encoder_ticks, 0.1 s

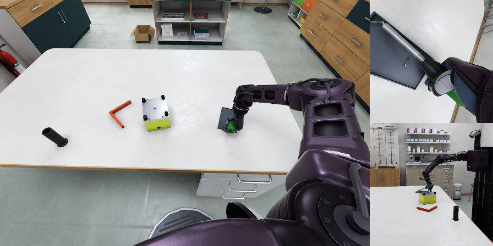R joints 79 57 -117 72 -69 64 -41, 448 -341 792, 23 58 -78, -68 -47 -56, 0, tips 12 38 99, 17 35 102, 5 27 99, -10 38 102, -24 41 91. Torso joints 683. Base. Head -18 54. Camera 121 -26 1394, 56 -18 -81, -31 -95 0
2944,2702,712,2863,1262,2779,1585,0,12,38,99,17,35,102,5,27,99,-10,38,102,-24,41,91,683,0,0,2048,1842,2661

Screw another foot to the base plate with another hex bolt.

2962,2717,705,2920,1239,2774,1630,0,19,61,86,15,9,82,5,26,97,-10,39,102,-24,38,90,683,0,0,2048,1842,2662
